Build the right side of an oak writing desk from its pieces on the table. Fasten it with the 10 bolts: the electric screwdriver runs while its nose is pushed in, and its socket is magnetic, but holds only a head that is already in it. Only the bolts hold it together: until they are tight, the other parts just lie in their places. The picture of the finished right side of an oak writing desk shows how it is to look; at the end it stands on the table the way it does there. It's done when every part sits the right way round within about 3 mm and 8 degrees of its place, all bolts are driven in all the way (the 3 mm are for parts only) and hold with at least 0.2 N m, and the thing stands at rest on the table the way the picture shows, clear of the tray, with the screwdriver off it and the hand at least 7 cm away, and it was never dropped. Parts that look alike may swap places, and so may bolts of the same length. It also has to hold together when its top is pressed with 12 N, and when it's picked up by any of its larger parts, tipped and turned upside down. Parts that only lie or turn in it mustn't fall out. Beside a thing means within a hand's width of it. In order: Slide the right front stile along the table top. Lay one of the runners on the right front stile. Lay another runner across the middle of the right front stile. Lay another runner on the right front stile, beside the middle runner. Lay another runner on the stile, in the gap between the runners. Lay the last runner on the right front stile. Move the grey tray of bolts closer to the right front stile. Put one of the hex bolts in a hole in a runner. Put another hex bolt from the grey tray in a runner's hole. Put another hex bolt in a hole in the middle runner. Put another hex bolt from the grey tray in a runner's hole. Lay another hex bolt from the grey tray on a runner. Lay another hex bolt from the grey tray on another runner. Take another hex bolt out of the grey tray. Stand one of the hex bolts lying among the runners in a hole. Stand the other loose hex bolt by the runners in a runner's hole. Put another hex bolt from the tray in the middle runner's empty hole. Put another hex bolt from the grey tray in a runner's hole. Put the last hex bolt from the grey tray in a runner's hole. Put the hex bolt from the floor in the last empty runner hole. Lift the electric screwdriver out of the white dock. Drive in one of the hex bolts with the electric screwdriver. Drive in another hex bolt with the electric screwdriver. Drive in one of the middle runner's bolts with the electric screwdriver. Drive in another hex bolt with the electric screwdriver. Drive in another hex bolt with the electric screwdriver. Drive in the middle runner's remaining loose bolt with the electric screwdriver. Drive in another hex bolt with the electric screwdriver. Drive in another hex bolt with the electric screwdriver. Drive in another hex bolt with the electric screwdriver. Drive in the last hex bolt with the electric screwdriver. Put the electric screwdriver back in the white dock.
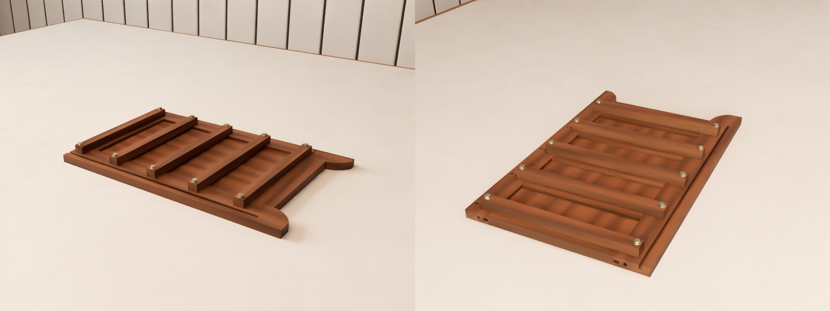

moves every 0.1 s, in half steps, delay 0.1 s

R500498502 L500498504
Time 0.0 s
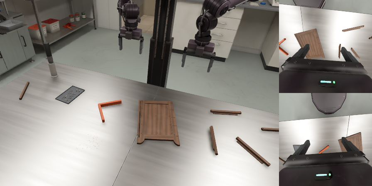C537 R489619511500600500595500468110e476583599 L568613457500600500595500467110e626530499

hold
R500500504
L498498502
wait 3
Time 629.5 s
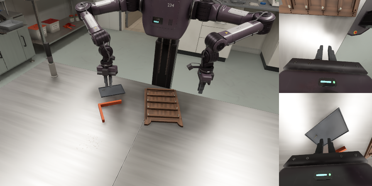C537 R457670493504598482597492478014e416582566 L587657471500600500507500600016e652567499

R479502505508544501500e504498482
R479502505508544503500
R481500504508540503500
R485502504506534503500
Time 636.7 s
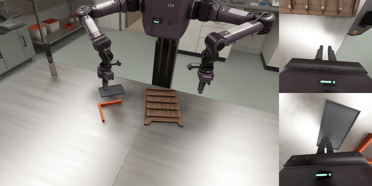C537 R451675497493600493566500424006e418585561 L587657471500600500507500600016e652567499

R523478509492442497500
R529484508488426497500
R531490510484416496500
R533494512480414498500
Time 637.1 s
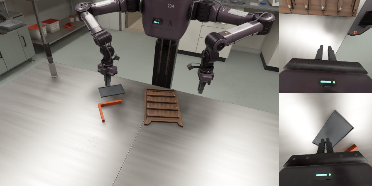C537 R456671498500599486591494459006e415582566 L587657471500600500507500600016e652568500

R535494512478414501500
R535494512475414503500e493486541
R535494510471414506500
R535494510467414510500
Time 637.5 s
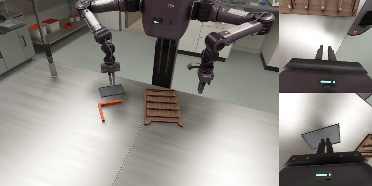C537 R463670501513596475597493525006e413580576 L587657471500600500507500600016e652568499

R533494512466416512500
R531492512464418514500
R533492512460420515500
R533492512457422519500
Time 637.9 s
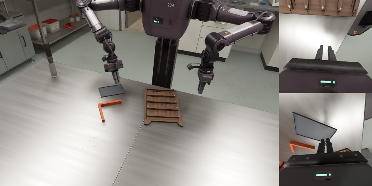C537 R471668503526589464562513577006e413578586 L587657471500600500507500600016e651567499

R535492512455424523500
R535490512451426524500
R535490512449430524500
R535490512446432526500
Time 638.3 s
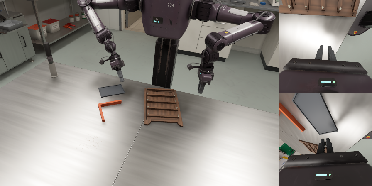C537 R478667505537580453507548588006e413577593 L587657471500600500507500600016e651567499

R533490512444434529500
R531490512441436533500
R531490514441440535500
R533488514439444535500
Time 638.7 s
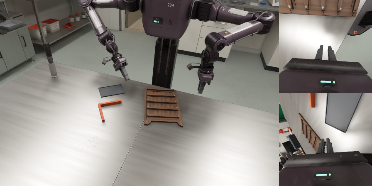C537 R486665507548568444456574551006e414577597 L587657471500600500507500600016e651567499

R531490512444450531500
R523492509454462527500
R519494506463472522500
R517494506465476520500
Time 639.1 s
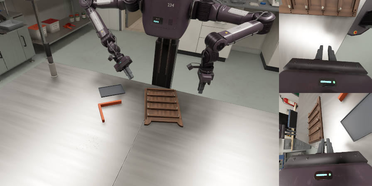C537 R492663509556555438429570499006e414578598 L587657471500600500507500600016e651567499

R517496508465478520500
R517496510465478520500e498506488
R515494508465480520500
R515492506465480520500
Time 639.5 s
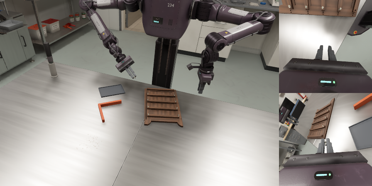C537 R496662511560546434422552465006e414580596 L587657471500600500507500600016e652568499

R517498510467480520500
R515498508468484518500
R515498506470486516500
R515498506470486516500
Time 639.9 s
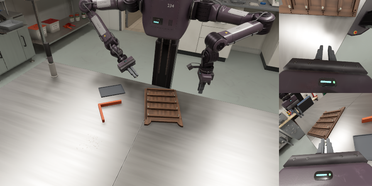C537 R499661512562539432422532446006e414582595 L587657471500600500507500600016e652568499

R513500508469486518500
R511504507471486519500
R511506507476488515500
R505508505487494508500
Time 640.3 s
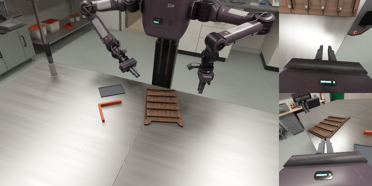C537 R502661513565532431426508433006e414585593 L587657471500600500507500600016e652568499

R502506502
R502502502498500500500
hold
hold
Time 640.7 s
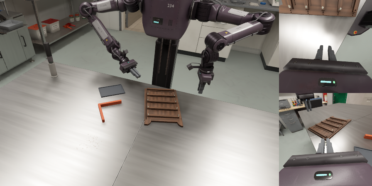C537 R503663513566530431428501431006e415586592 L587657471500600500507500600016e652568499

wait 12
R502500498
R509500493
R518502482
R530506471
